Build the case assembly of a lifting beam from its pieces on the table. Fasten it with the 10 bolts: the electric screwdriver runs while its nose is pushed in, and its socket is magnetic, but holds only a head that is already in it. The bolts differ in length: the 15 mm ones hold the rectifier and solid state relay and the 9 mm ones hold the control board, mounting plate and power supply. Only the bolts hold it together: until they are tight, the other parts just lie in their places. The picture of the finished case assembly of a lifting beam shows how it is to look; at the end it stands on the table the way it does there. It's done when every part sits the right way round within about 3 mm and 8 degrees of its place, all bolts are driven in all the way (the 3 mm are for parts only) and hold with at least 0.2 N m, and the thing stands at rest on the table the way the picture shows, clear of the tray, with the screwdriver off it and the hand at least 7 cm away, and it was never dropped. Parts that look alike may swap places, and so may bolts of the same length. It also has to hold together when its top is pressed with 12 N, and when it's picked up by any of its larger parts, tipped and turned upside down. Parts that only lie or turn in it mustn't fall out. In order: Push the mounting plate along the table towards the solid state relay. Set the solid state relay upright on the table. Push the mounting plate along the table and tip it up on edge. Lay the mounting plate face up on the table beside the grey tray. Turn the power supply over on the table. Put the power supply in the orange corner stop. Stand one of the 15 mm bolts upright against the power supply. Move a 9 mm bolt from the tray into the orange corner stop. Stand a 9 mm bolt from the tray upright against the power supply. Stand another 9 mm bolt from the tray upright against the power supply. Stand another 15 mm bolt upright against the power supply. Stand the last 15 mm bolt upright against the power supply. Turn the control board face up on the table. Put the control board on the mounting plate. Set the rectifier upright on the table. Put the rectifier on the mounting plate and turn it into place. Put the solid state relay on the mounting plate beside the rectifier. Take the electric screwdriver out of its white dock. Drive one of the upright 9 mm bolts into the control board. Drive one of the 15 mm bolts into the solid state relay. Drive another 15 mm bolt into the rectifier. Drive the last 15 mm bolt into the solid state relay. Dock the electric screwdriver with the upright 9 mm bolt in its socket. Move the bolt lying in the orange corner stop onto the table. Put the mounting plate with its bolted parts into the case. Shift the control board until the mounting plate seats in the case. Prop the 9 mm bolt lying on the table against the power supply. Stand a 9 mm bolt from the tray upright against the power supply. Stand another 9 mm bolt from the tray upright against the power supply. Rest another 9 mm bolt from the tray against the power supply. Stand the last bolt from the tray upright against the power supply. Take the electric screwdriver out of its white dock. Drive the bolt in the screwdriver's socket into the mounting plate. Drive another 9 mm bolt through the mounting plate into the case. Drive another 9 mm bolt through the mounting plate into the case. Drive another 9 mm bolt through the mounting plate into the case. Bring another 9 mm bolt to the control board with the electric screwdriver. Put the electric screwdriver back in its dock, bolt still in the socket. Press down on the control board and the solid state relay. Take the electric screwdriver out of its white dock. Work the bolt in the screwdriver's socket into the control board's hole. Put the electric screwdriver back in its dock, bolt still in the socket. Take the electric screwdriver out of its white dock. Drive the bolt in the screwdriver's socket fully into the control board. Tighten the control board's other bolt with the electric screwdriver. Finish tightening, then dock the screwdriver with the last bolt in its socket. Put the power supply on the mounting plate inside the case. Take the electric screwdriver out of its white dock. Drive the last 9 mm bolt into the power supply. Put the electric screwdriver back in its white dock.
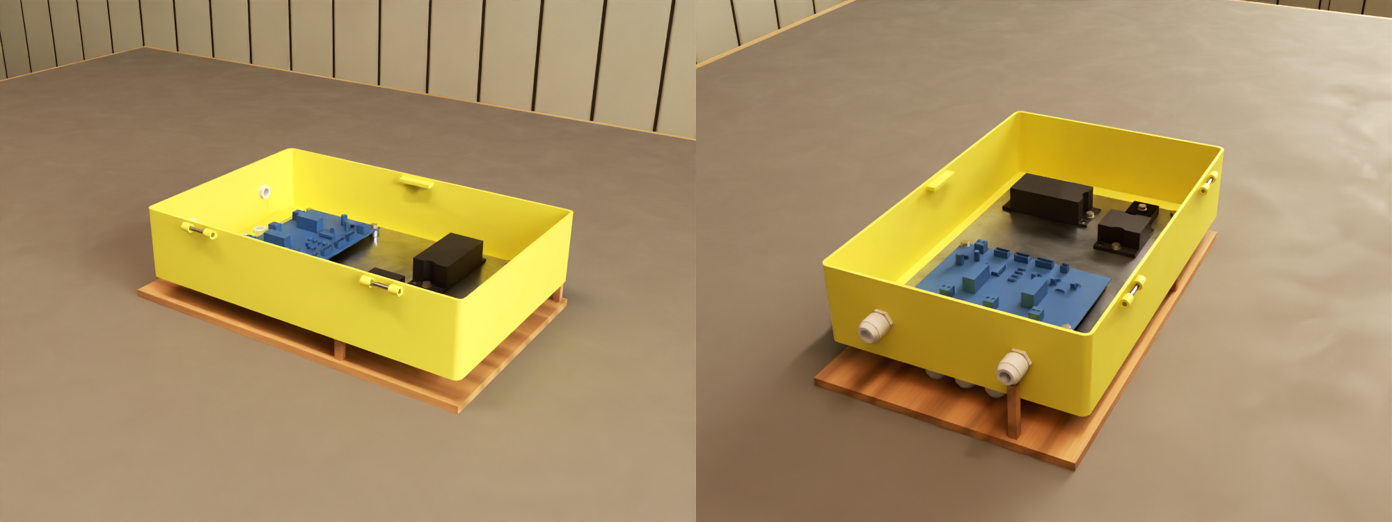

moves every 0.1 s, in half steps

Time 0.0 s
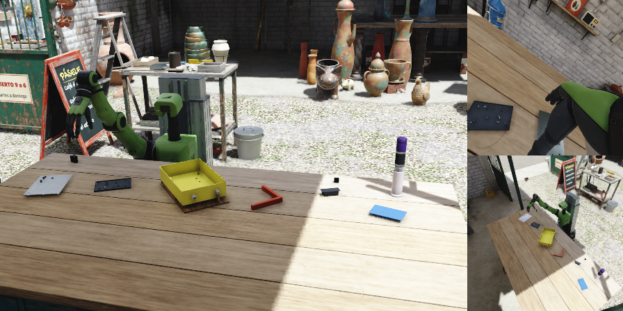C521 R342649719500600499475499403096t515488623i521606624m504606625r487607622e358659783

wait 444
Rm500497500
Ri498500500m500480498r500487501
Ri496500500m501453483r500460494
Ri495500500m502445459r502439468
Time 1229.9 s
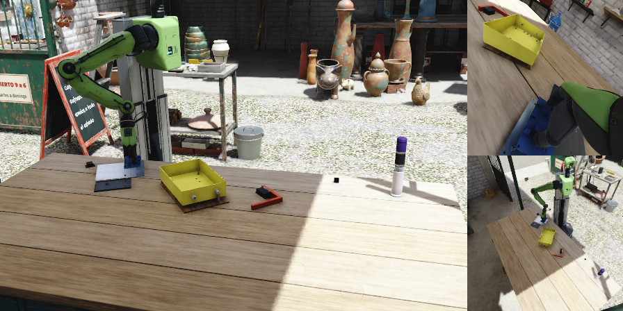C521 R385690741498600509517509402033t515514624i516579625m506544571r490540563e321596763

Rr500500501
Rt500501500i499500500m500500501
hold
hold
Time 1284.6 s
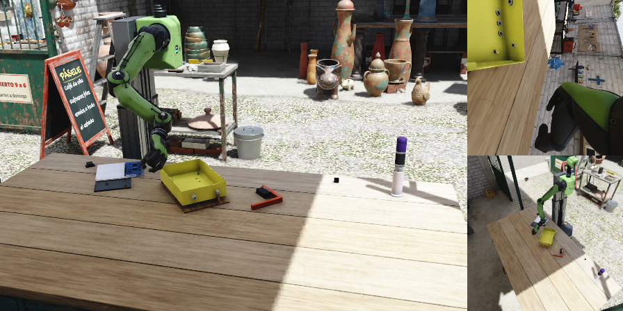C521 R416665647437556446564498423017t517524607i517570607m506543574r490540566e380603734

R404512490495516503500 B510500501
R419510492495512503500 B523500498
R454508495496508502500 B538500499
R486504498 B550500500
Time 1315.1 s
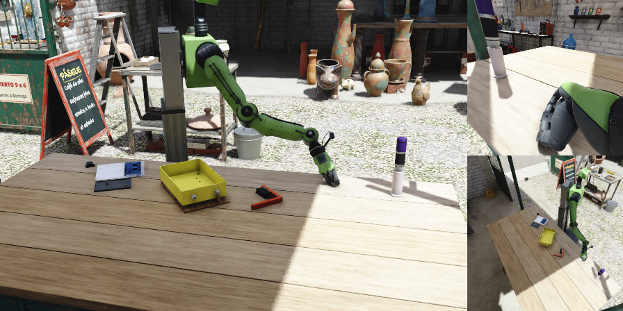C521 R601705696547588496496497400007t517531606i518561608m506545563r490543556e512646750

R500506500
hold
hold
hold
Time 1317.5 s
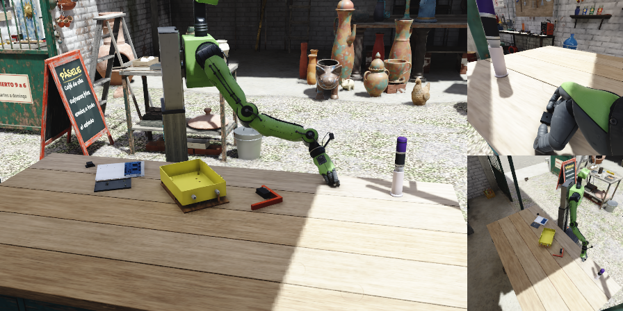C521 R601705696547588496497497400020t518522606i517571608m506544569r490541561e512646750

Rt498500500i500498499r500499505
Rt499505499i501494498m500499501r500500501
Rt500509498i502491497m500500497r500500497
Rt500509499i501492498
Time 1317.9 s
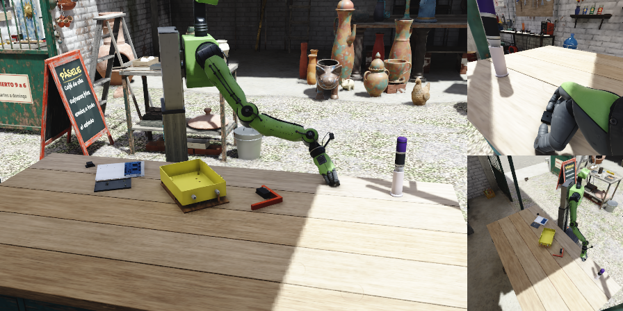C521 R601706696547588496497498400015t518525605i518566606m506543572r490541564e512646751

Rt499499501i499505502m500500503r500500502
Rt499495502m500500502
Rt498493503m500500502r500500503
R498500501t498494503m500500501
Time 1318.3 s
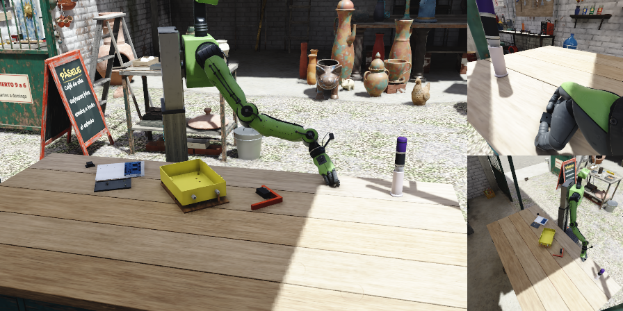C521 R601706696547588496497497400016t518526605i517569607m506544573r490541566e512646750

R498496501500502500500t498494503
R498490501500504500500t498495502
R498484501500504500500
R498486501t500500499
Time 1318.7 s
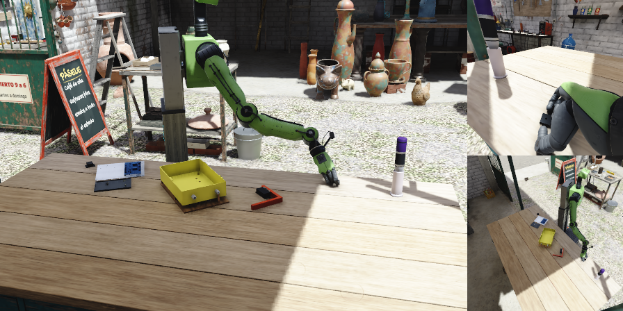C521 R601704696547588495495497400021t516521608i517570608m506543574r490540566e512646750

R498492501500502500500t501503499
Rt501503499
hold
hold
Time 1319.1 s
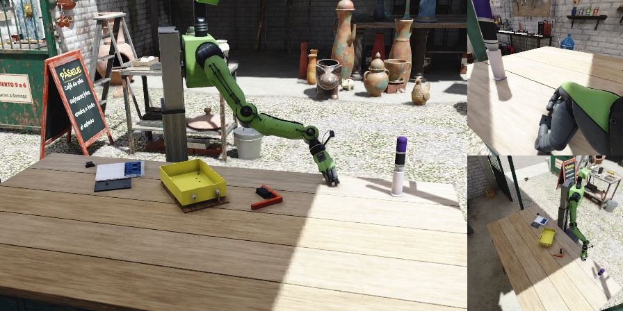C521 R601703696547588495494497400019t517523607i517570608m506543574r490540566e511646750

hold
hold
hold
R500500500
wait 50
R500494500
R500486500498500501500
R500474500496502502500
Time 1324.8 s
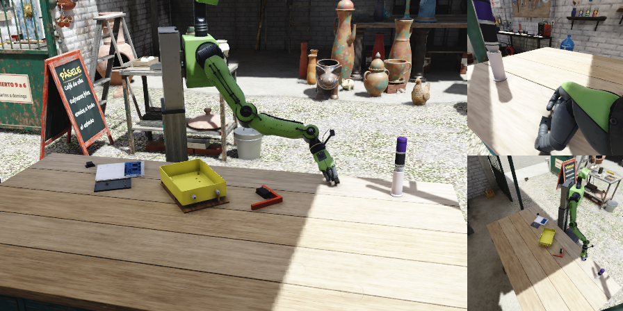C521 R601701696546588494494497400019t517523607i517570608m506543574r490540566e511646749

R499464498496502502500
R500448496495504504500
R501434493494504507500
R502420486494506512500i500499500
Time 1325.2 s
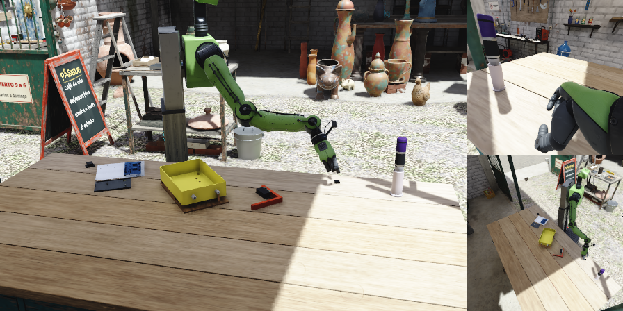C521 R601690694543590489491492401019t517523607i517570608m506543574r490540566e510644747

R499410478495506518500t501503499i501496499m500500499r500500498
R493406470499506525500t500507497i501492497m500500497r500500497
R483410464503506530500t500501500i500501500m500500501r500500501
R474420464506506532500t500498501r500500502
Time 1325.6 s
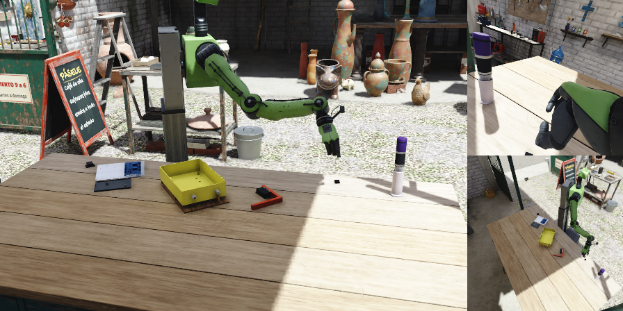C521 R598672688526596487488490401013t517527605i517567607m506543573r490540565e517635744

R463432469511504532500i499504502m500500502
R460448477514504529500
R460462486514504524500
R464474490511502519500
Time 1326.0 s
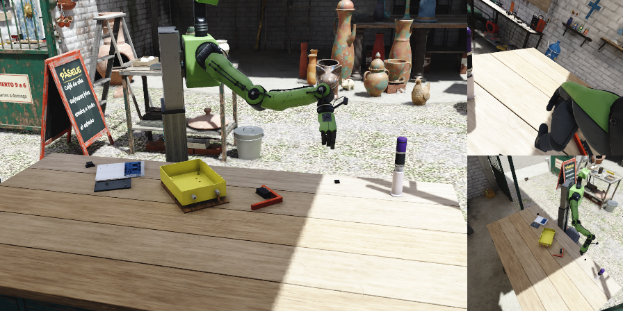C521 R590662683506600496487497401017t517525606i517569608m506543574r490540566e523625743

R471482494510502515500
R479490497507502510500
hold
R496500502
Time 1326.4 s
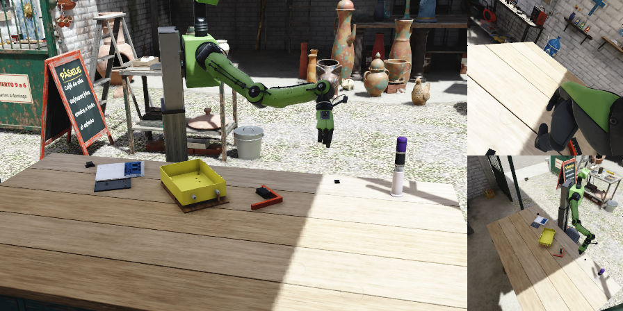C521 R586660683500600500486500401017t517525606i517569608m506543574r490540566e523622742

hold
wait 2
R501500502 B500500502
R508500512500498500500 B500500513
R523500531501492497500 B500500528
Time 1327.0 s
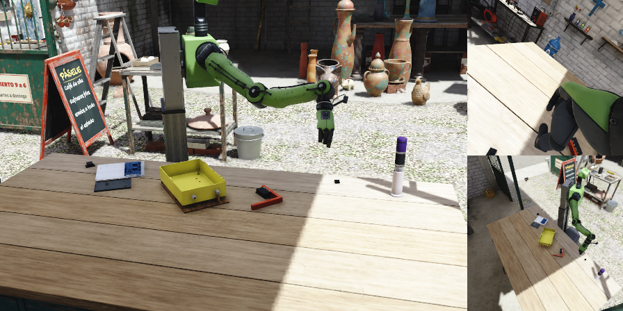C521 R588660685500600500487500401017t517525606i517569608m506543574r490540566e524623743

R540500552501488497500 B500500537
R534500548501490497500 B500500530
R505500511500498500500 B500500514
R476498463499508503500
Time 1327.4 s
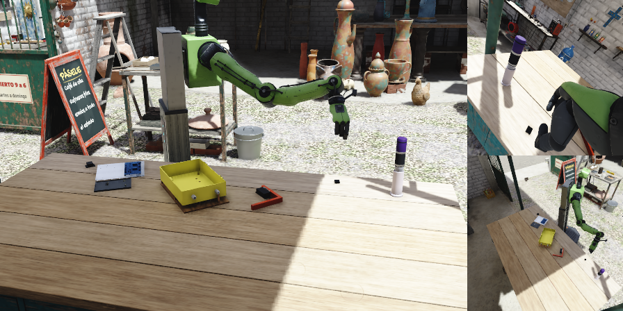C521 R606660705502600500502500400017t517525606i517569608m506543574r490540566e533625752

R466498443499512503500
R476498458
R488500484499504503500
hold
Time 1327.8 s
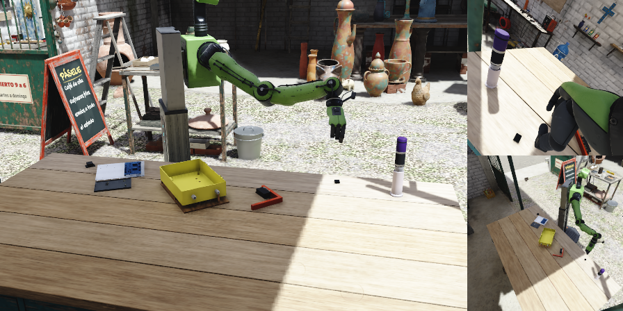C521 R600660696500600500495500400017t517525606i517569608m506543574r490540566e532623749

hold
hold
hold
hold
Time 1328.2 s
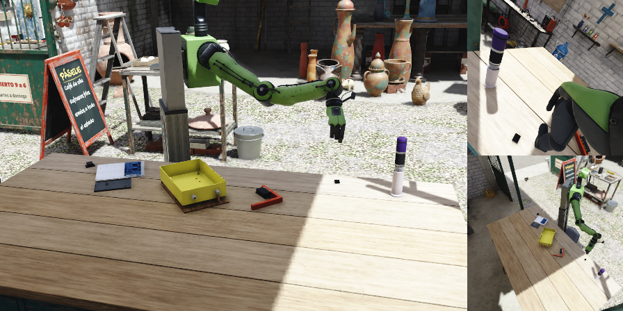C521 R599660696500600500495500400017t517525606i517569608m506543574r490540566e532623749

hold
hold
R500506500
R500518500e500518500
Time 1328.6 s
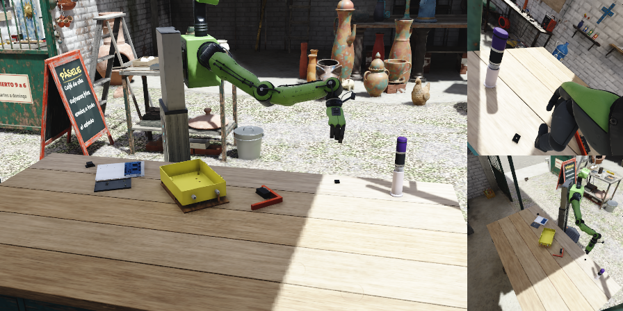C521 R599661696500600499495499400017t517525606i517569608m506543574r490540566e532623749

R501532502e500534500
R500544500e500548500
R500550500e500554500
R500560500e500564500
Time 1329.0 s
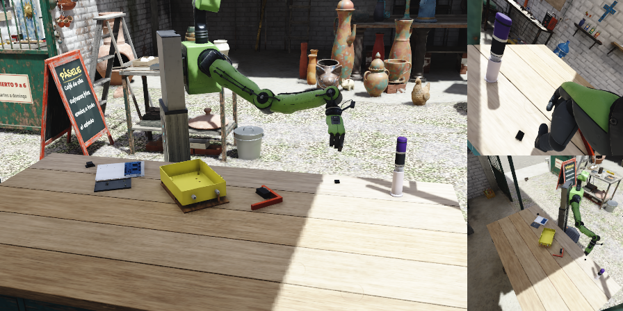C521 R599671696499600499495499400017t517525606i517569608m506543574r490540566e532631749

R500566500e502572499
R500570500e502578499
R500570500e503584496
R500566500e503588496
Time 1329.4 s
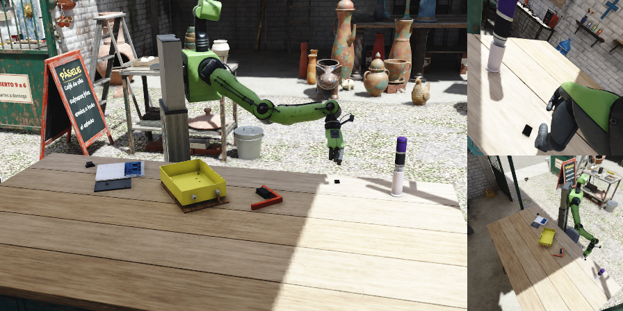C521 R599685696500600499495499400017t517525606i517569608m506543574r490540566e531643750

R500562500e505588496
R500552500e506582495
R502540499e506574493
R502526499e506562493
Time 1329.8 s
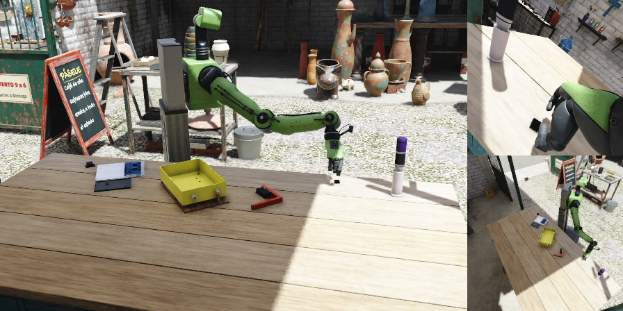C521 R599696696500600499495499400017t517525606i517569608m506543574r490540566e531653750

R500512500e506546493
Re505530496
hold
hold
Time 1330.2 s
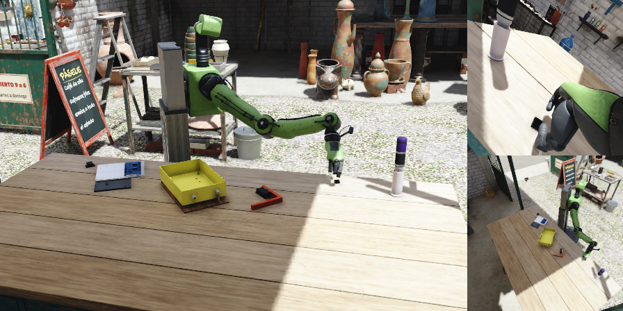C521 R599696696500600499495499400017t517525606i517569608m506543574r490540566e532659749

hold
hold
hold
hold
R501500502
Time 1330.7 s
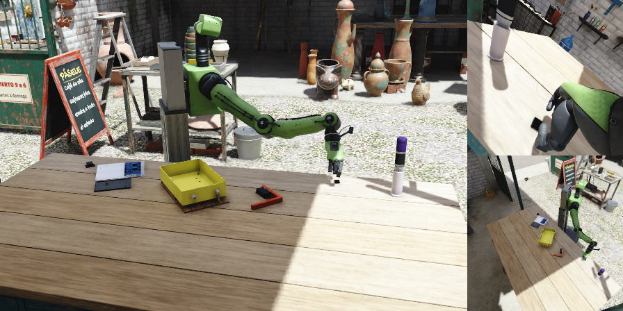C521 R599696696500600499495499400017t517525606i517569608m506543574r490540566e532659749

hold
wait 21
R500502500
R501510502
R501520502
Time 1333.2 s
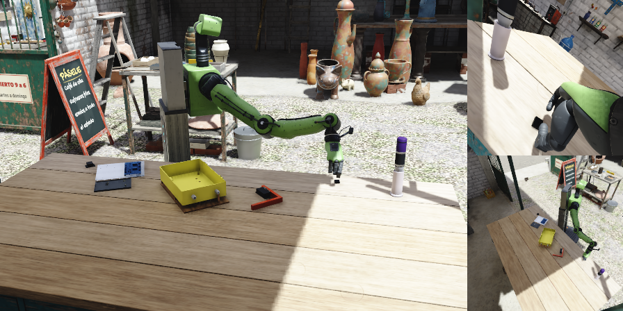C521 R599697696500600499495499400017t517525606i517569608m506543574r490540566e532659749

R501526502
R500528500
R500524500
R501520502
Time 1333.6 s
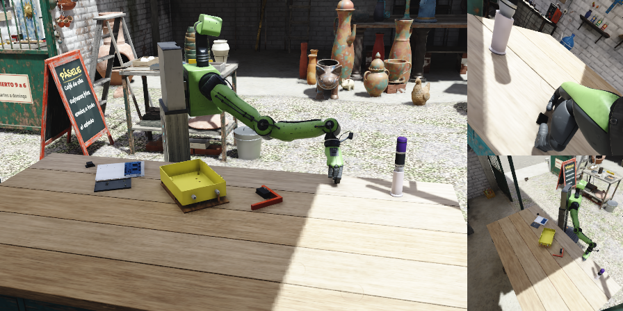C521 R599703696500600499495499400017t517525606i517569608m506543574r490540566e532661750

R501516502
R500514500
R500508500
R500506500
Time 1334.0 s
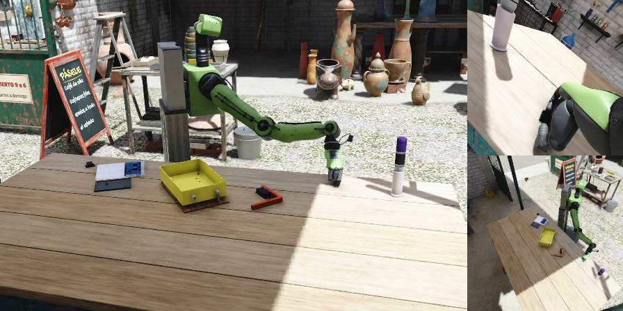C521 R600706696500600500495500400017t517525606i517569608m506543574r490540566e531662750

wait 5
Rt500503500i500497500
Rt500505500i500495500
hold
Ri500495501
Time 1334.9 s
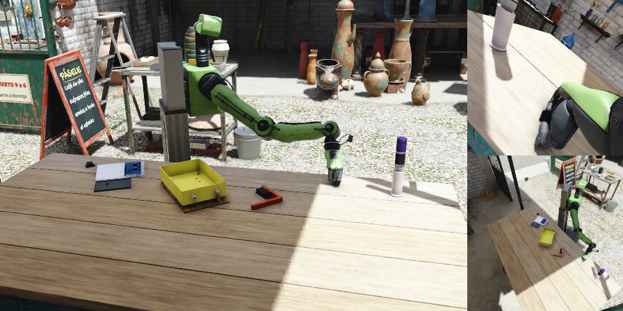C521 R599706696500600499495499400011t517528607i517565607m506543574r490540566e531662750

Rt500502500i500495501
hold
Rt500499500i500499500
Rt501502498i501497498m500500499r500500499
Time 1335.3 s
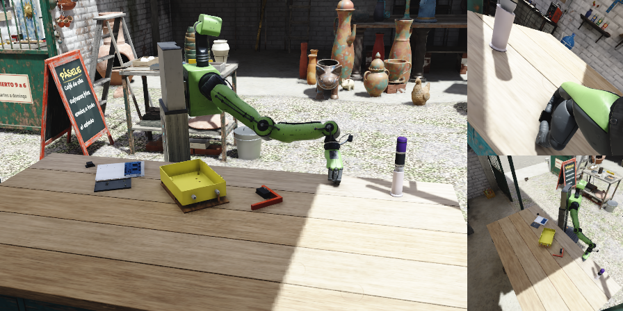C521 R599706696500600499495499400009t517529607i518562608m506543574r490540566e531662750

Rt501506497i501494497m500500497r500500497
Rt501508496i502492496
Rm500500497r500500497
Rt500508497i501490496m500500497r500500497
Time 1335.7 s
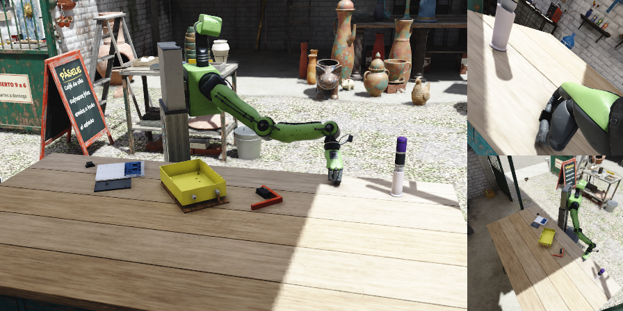C521 R599706696500600499495499400007t518531606i519562607m506543571r490541563e531662750

Ri501490496m500500497
Rm500500497r500500497
Rt500508496m500500497
Rm500500497r500501497
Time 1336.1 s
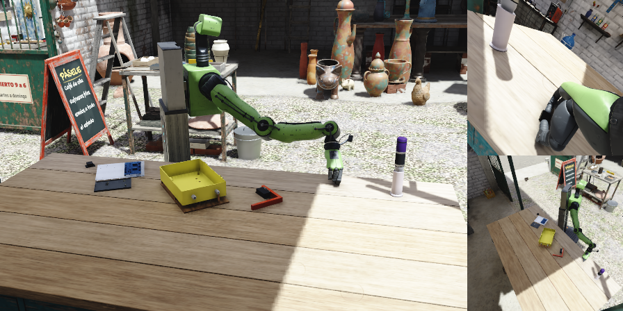C521 R600706696500600499495499400007t518531606i518562608m507543567r490541560e531662750

Rm500500497r500501497
Rm500500497
Rm500501498r500501498
hold
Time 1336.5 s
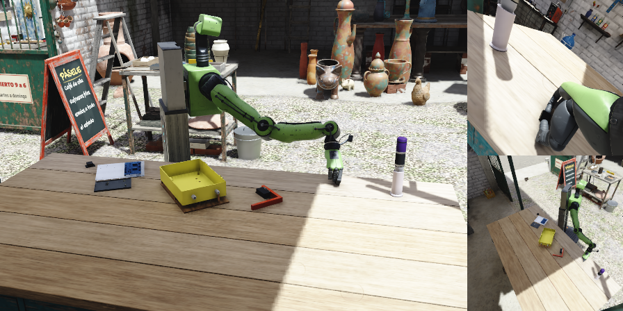C521 R600706696500600499495499400007t518531606i518562608m507544563r490542556e531662750

R500500500m500501499r500501499
R500496500
R500492500
R500486500
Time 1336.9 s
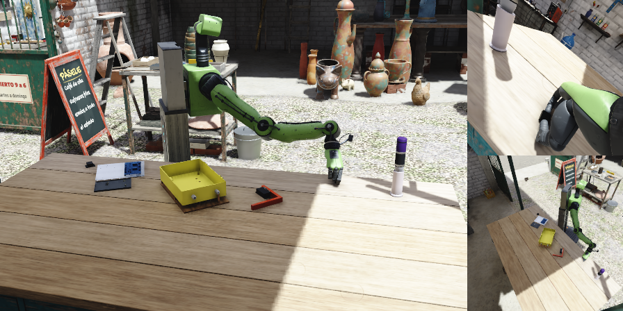C521 R599705696499600500495500400007t518531606i518562608m507545563r490543556e531662750

R500480500
R500476500
R500482500
Ri502490495
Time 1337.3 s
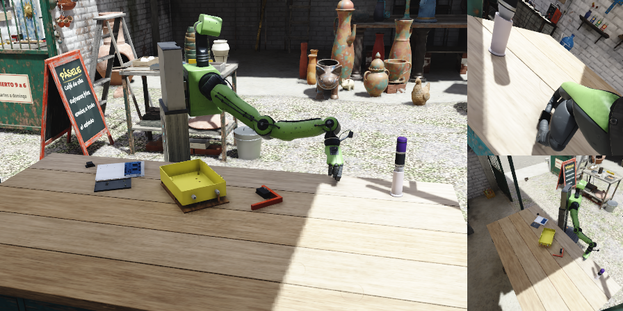C521 R599701696500600499495499400007t518531606i518562608m507545563r490543556e532661750

R501498502
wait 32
Ri502489494
hold
hold
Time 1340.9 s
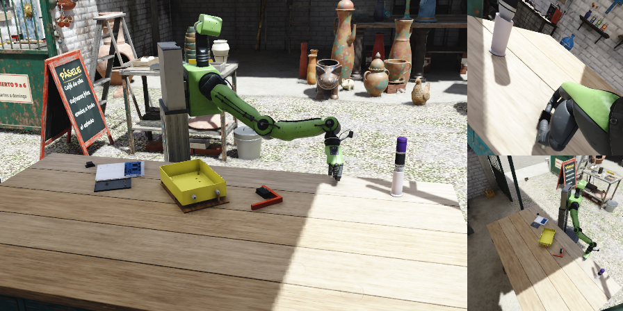C521 R600701696500600499495499400007t518531606i518562608m507545563r490543556e532661750

Rt499508496
hold
hold
hold
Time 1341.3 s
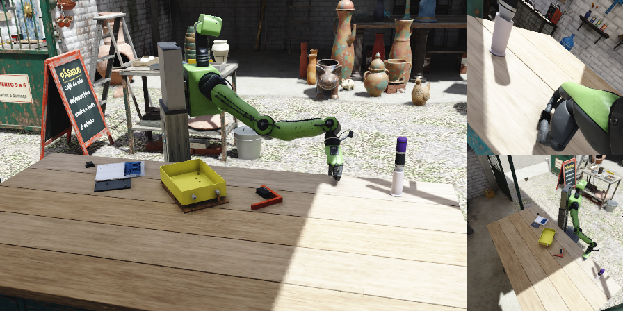C521 R600701696500600499495499400007t517531607i518562608m507545563r490543556e532661750

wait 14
Rt501508496
hold
hold
hold
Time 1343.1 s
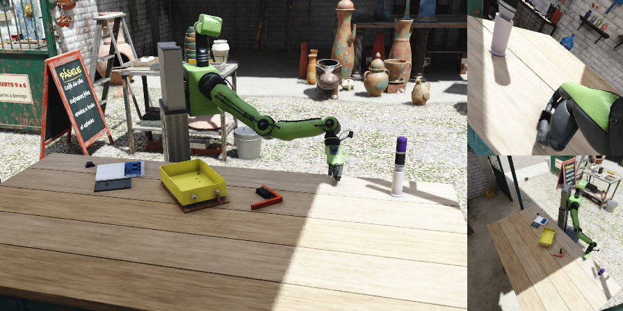C521 R600701696500600499495499400007t518531607i518562608m507545563r490543556e532661750

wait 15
R500496500t500508497
R500486500e500488500
R500474500e500476500
R498462501t500508496e500462500
